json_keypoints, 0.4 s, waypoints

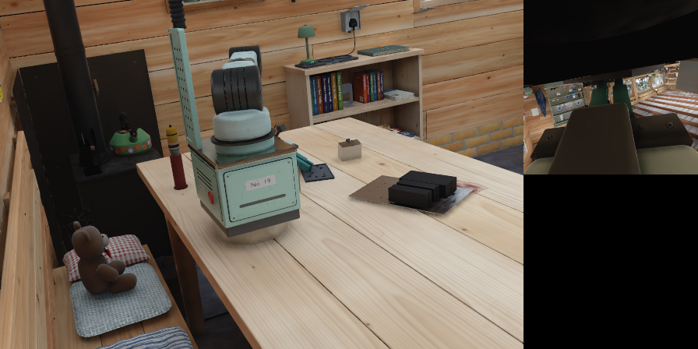R 323 308 21, 50 -73 -46, 82 57 0, 12. Camera -417 -1296 622, 32 89 -33, 92 -37 -11
{"arm": {"points": [262.2, 396.2, 75.7, 309.3, 299.0, 20.9, 335.8, 317.2, 20.9]}}

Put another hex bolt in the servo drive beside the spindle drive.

{"arm": {"points": [262.9, 394.3, 79.7, 314.6, 300.6, 24.5, 331.2, 311.9, 24.5]}}
